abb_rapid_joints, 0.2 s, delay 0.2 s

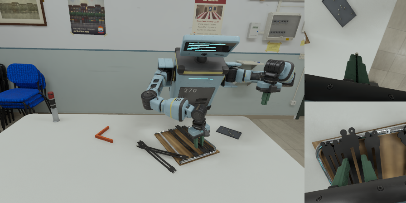R joints 101 24 -79 86 -100 88 37, 538 -80 55, -6 13 -99, 40 -91 -14, 27. L joints 123 60 -70 115 -78 111 -122, 438 299 276, 0 0 -100, 0 100 0, 2. Torso joints 377. Base. Camera 1355 -376 654, -92 3 -38, 2 100 2
T_ROB_R: MoveAbsJ [101.3,23.8,-78.9,86.2,-100.3,87.5,36.6], vmax, fine, tool0;
T_ROB_R: g_MoveTo 26.9;
T_ROB_L: MoveAbsJ [122.7,59.7,-69.5,114.8,-77.8,110.6,-122.4], vmax, fine, tool0;
T_ROB_L: g_MoveTo 1.6;
Set_torso [377.4];
Set_base [0.0,0.0,0.0];

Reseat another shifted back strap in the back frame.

T_ROB_R: MoveAbsJ [99.4,25.2,-80.5,89.6,-102.5,86.7,38.5], vmax, fine, tool0;
T_ROB_R: g_MoveTo 17.4;
T_ROB_L: g_MoveTo 0.0;
Set_base [-0.2,-0.2,0.0];
